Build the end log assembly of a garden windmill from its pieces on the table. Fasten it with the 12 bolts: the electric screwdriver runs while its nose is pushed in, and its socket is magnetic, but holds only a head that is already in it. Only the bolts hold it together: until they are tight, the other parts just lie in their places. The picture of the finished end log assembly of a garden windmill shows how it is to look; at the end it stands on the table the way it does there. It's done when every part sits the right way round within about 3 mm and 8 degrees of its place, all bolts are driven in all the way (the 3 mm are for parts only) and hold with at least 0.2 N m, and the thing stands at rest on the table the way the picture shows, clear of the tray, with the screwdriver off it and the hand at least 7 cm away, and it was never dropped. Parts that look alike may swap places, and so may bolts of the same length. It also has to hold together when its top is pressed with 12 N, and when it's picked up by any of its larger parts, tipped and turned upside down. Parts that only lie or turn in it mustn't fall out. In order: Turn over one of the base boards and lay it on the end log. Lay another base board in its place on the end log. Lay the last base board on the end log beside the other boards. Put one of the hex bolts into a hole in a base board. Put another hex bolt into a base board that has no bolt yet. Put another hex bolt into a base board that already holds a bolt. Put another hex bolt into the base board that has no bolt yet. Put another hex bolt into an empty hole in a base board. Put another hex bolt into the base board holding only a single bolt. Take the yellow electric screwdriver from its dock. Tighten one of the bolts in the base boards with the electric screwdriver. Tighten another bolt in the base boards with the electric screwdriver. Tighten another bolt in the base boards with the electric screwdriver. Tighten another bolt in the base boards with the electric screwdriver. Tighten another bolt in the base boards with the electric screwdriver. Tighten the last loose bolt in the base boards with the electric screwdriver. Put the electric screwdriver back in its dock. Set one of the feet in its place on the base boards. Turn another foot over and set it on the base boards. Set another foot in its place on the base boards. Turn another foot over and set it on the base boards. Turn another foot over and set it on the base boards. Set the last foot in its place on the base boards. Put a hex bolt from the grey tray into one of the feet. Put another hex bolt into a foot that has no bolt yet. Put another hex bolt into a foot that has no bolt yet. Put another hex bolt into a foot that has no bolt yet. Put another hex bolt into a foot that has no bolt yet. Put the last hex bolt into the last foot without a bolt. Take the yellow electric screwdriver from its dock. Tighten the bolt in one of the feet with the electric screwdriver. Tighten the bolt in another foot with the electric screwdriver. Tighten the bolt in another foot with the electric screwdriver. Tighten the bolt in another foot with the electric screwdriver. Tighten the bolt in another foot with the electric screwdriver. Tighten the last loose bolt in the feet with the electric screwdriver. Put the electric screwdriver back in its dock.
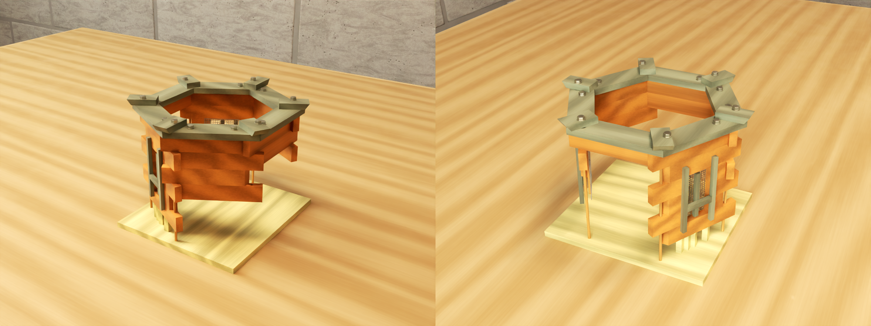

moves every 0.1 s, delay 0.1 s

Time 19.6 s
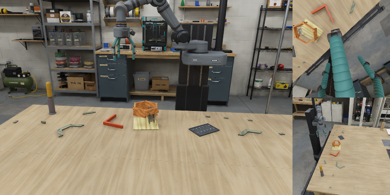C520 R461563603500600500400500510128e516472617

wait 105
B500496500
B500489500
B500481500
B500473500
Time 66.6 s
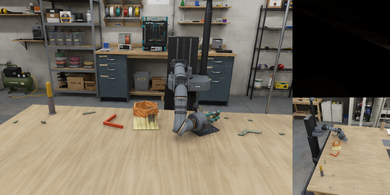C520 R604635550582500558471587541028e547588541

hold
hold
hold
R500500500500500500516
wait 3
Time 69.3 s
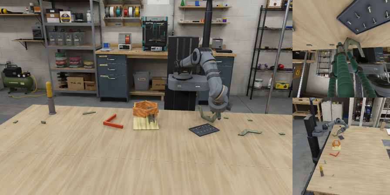C520 R607635551525570567417551477044e575549547

R502501502489489516500
R502501502489489516500
R502500502489488515500
R501501502489488516500
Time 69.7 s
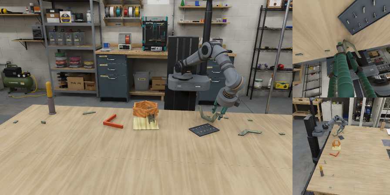C520 R608635552496583555413525456044e588541554

R501501502488489516500
R501502502488489516500
R500502502489488516500
R500502502489488516500
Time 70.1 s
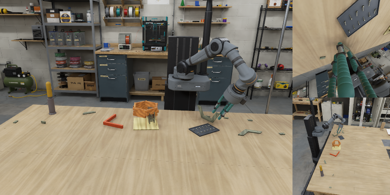C520 R608636553467587537420495440044e602537562

R500502502489489516500
R500503502489489516500
R500503501489489515500
R501502501489489515500
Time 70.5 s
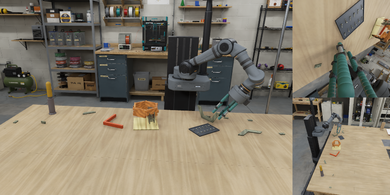C520 R608637553443580516435467431044e615539570

R500501502490490514500
R500501501492491512500
R500501501494493509500
R500501500495495506481
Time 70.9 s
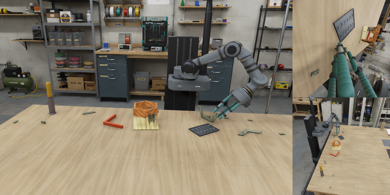C520 R609638554427568497454447429044e627543577

R500501500497498503500
hold
R500500500500500500500
hold
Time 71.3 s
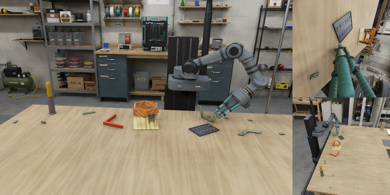C520 R609638554424565492458443430029e631545579

hold
hold
R499500500500500500506
hold
R500500500
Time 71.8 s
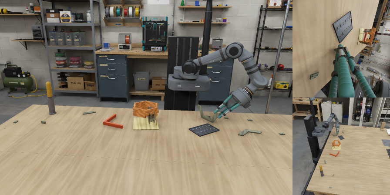C520 R608638554425565492458443430028e631545579

hold
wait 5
R498496499502498501500
R494488498506495501500
R486487495512488501500
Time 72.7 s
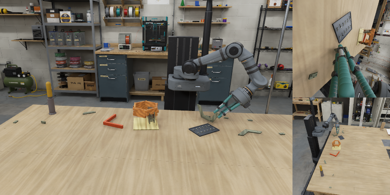C520 R608637554424565492460444427028e631545579

R477494491520480502500
R471501488526473503500
R468504486528470504500
R466505486529469505500
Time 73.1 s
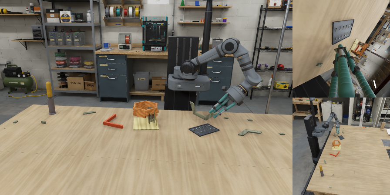C520 R597635550426566488490471405028e624539578

R466507486529469505500
R466507486529468506500
R466506487529468507500
R466505488528468507500
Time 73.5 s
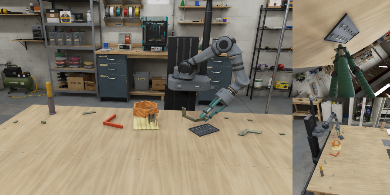C520 R582638544428567482537515408028e615535574

R466505487528468507500
R466506487528468508500
R466506486527467509500
R467506486526467510500
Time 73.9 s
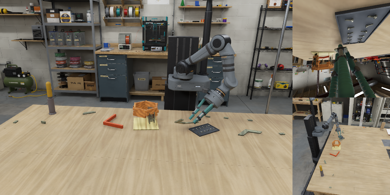C520 R567640538432569476570552451028e605533570

R468506487525468510500
R471507488523471510500
R475508490520474509500
R481508492515480507500
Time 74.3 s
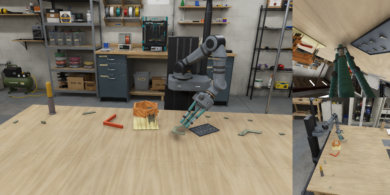C520 R553643533434570471571570508028e596534565

R488508494510486505500
R493506497506492503500
R497503499
hold
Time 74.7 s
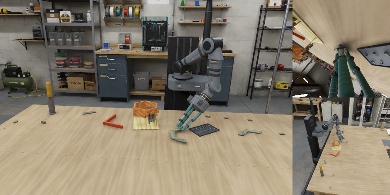C520 R549646531436570469563571531028e591536561

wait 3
R500501499
R500502499
R500503499
R500503500
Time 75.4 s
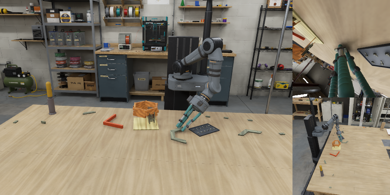C520 R548647531436570469563571531028e591537561

R500500500
hold
hold
hold
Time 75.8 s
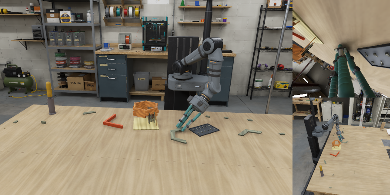C520 R548647531436570469563571531028e591537561

hold
hold
R500500500500500500515
R500500500500500500512
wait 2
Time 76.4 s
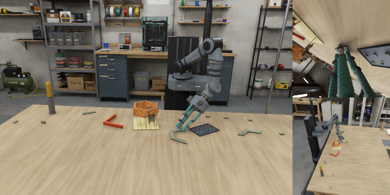C520 R548647531436570469563571531039e591537561

hold
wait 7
R500499500
R500496500
R500493500
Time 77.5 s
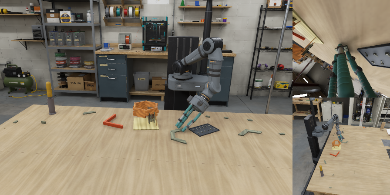C520 R548646531436570469563571531040e591536561

R500490500500500500509
R499486499499501499500
R498483498498503498500
R497486497493510493500
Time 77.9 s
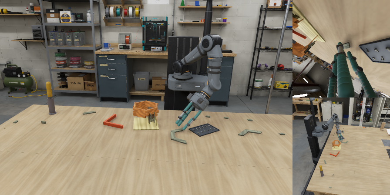C520 R548642530436570469564571530049e589532563

R495493495486519487500
R493498493482526483500
R492500492481530481500
R492500492482531481500
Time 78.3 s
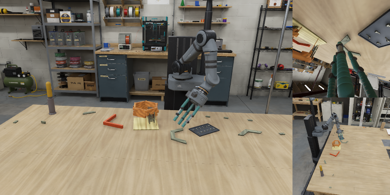C520 R546638529441575471579562499049e581527566

R493500492482532481500
R493500492483533482500
R492501493484533482500
R492501493485534483500
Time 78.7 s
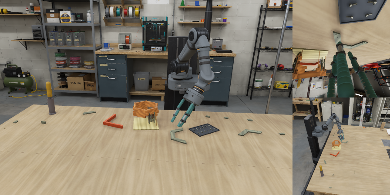C520 R543638525450583476578531446049e571524567

R493501493486534483500
R494501493488535484500
R493501492489536484500
R493501492489536485500
